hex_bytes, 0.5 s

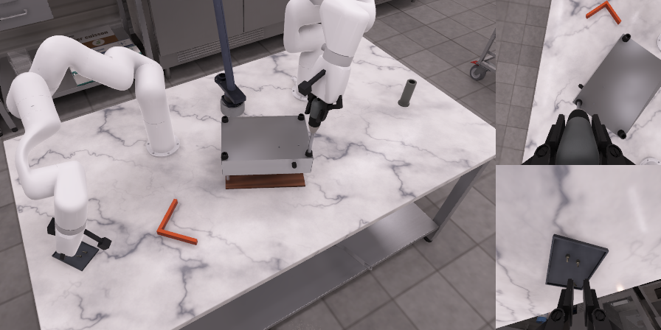R -511 990 557, -34 94 4, -12 0 -99, 13. L 195 708 832, -23 95 -19, -63 0 78, 36. Camera 1049, 0 75 66, 100 0 0

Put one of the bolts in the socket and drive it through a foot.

800800800800800800DA982280E78B800800800B48
